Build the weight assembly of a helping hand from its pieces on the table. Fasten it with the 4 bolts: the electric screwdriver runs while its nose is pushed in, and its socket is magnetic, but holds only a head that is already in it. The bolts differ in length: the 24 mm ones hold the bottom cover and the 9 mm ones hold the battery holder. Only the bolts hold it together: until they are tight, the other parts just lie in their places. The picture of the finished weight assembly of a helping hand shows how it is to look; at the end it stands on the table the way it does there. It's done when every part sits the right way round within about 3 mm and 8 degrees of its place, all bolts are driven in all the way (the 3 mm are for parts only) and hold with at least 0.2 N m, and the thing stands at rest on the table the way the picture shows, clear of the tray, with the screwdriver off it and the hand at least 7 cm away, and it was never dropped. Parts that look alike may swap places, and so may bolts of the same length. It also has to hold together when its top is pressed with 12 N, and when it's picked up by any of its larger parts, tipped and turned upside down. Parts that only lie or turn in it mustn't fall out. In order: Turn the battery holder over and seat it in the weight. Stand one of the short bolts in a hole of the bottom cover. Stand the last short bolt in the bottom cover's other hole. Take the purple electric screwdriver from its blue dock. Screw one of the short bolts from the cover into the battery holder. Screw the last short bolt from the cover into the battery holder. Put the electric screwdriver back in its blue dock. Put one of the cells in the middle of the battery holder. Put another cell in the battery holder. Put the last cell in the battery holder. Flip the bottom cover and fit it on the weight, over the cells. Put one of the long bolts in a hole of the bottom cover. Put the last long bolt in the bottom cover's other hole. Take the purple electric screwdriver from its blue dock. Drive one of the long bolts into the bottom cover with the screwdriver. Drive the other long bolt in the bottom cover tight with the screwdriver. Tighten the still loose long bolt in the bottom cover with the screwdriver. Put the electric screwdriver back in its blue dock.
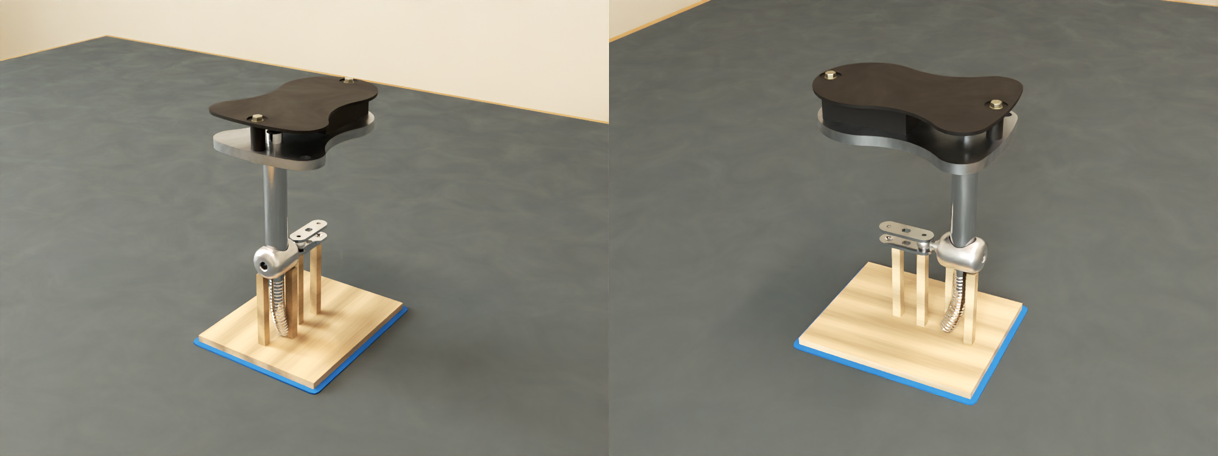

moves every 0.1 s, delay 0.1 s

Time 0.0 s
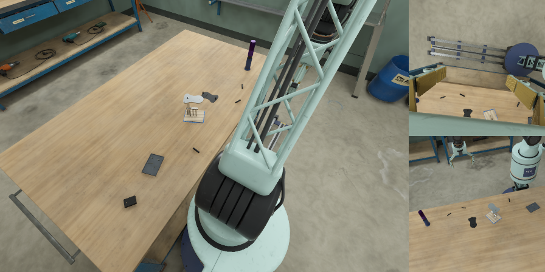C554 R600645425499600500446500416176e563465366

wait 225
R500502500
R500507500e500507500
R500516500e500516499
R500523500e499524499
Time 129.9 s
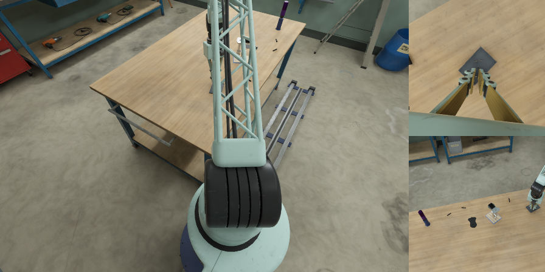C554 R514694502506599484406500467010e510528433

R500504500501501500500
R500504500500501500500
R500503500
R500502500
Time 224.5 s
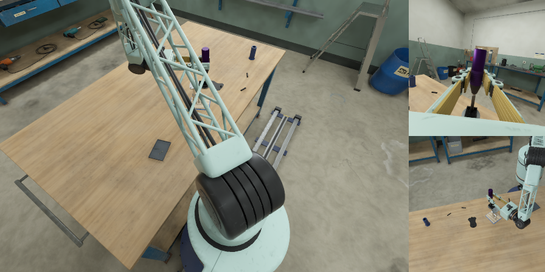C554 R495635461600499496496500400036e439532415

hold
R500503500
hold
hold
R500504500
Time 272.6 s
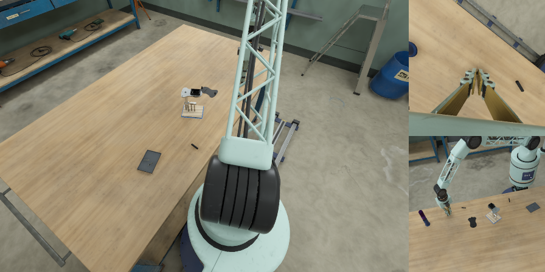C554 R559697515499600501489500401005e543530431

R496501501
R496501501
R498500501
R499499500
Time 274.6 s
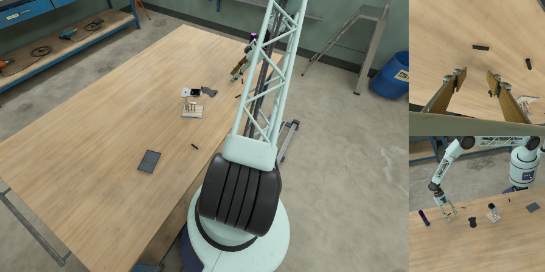C554 R544693516447584506490500401066e562542430

R482504501503501517500
R486503501502501513500
hold
R498500500
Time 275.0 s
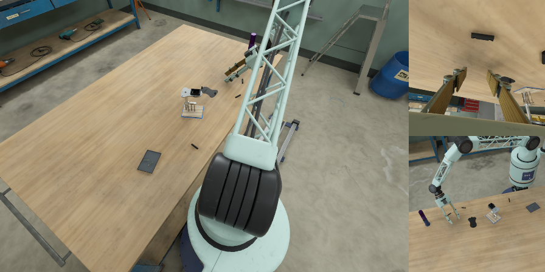C554 R536695517429570508489500401066e567552432

hold
hold
hold
hold
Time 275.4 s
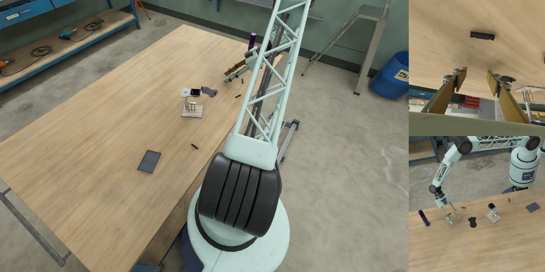C554 R535695517426567509488500401066e568553432

hold
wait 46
R504499499500500497500
R511498499499500493464
R518495498499499489500
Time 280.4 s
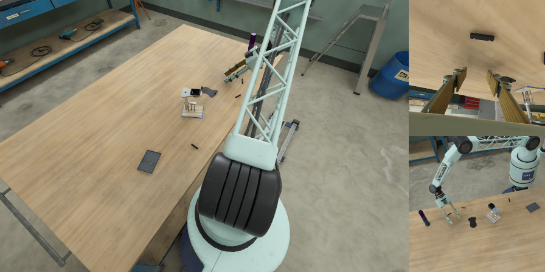C554 R536695516428568509488500401066e568553432

R525495498498499484500
R528495497497499481500
R530493498497499479500
R528496498497499478500
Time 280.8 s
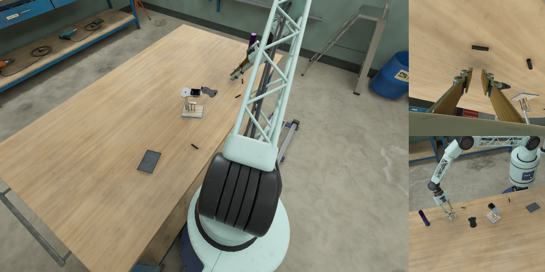C554 R546693516443582507489500401030e565543430

R525496499498499477478
R520500499497500477500
R516501498497500477500
R514504499497499478500
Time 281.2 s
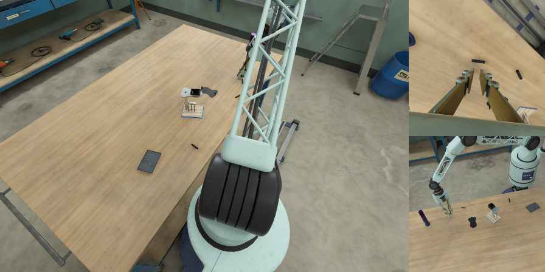C554 R556692515468595504489500401013e558533428

R512504499498499479500
R510505499498500481500
R507505499498500485500
R505505500499500490500
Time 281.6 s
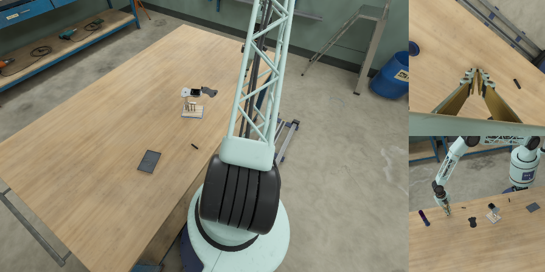C554 R561694514492600502490501401006e548529429

R502506500499500494500
R500504500
hold
hold
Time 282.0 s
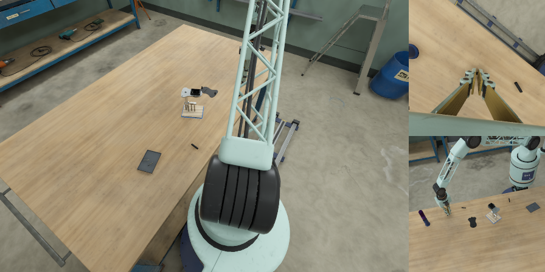C554 R561696515499600501490500401006e544530430

hold
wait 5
R500501500
R500502500
R500503500
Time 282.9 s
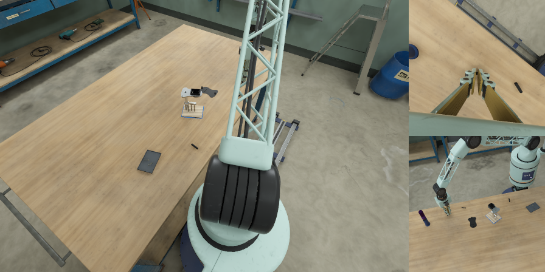C554 R562696514499600500490500401006e544530430

hold
R500502500
R500502500
R500503500
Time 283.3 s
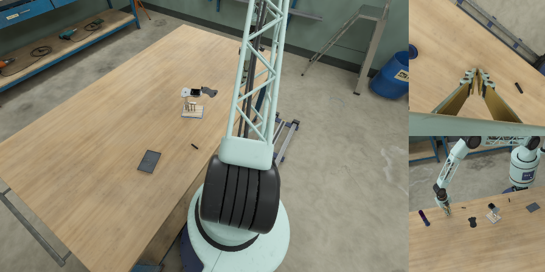C554 R561697515499600500490500401005e544531431

R500500500
hold
hold
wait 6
R499500500
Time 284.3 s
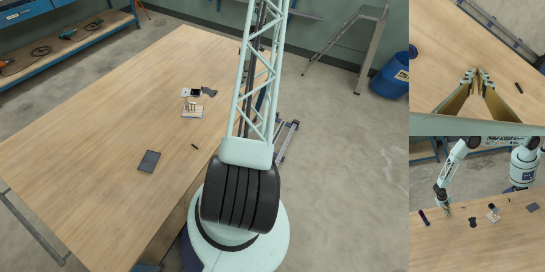C554 R561697514499600500490500401006e544531431

R498500500
R496500500
R495500500
R495500500
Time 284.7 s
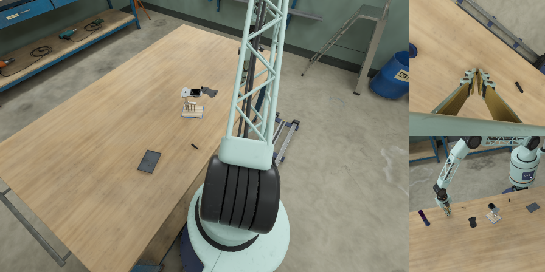C554 R560697514499600501490500401006e543531431

R495500500
R495500501
R495500501
R496500501
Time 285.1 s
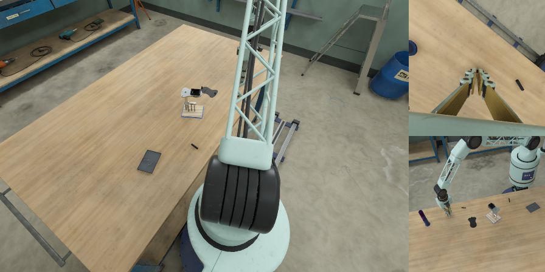C554 R558697515499600501490500401006e542530431

R497500500
R498499500
R499498500
R499497501
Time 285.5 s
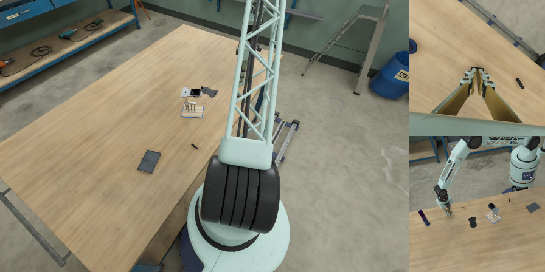C554 R557697515499600500490500401006e541530431

R498496501
R497495501500500501500
R496494500500500503540
R495494500501500506540
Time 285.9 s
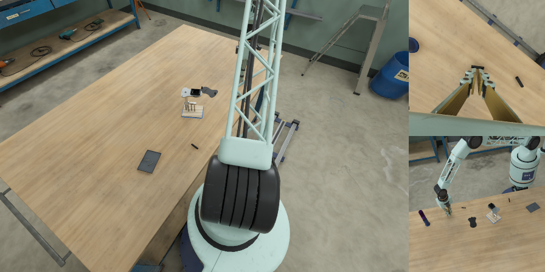C554 R556695515498600501490500401006e541529430

R493494500501500510540
R493496500501500514540
R493497501501500517537
R492498501502500520500
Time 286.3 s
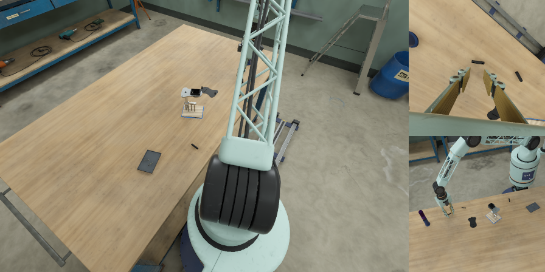C554 R554693515485599502490500401051e545528429

R490499501503500521500
R488501501503500521500
R485502501502500521500
R481503501502501522500
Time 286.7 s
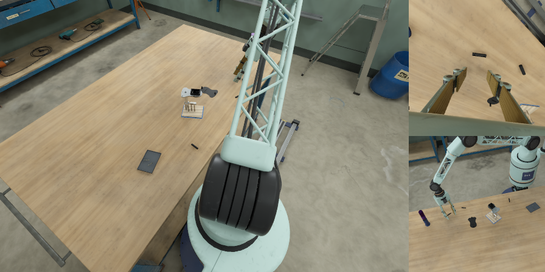C554 R549693515460592504490500401066e556533429

R478505501503501522500
R477506501503501521500
R478505502502501520500
R482504502502501517500
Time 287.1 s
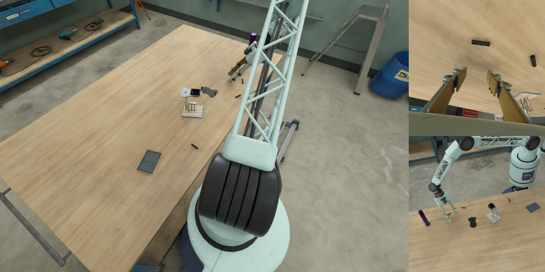C554 R540694516437578507489500401066e563544430

R486504500502500514500
R491502500502500509500
hold
R499499500
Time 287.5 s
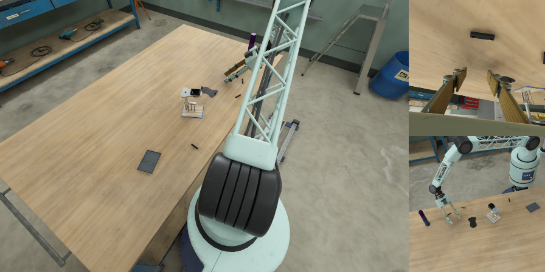C554 R535695516427567508489500401066e567553432

hold
hold
hold
hold
hold
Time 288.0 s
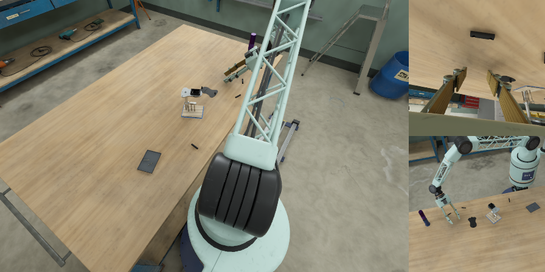C554 R535695516426567509489500401066e568553432

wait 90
R502500499500500499500
R508499499499500496500
R515497498499500491464
R522495498498500486500
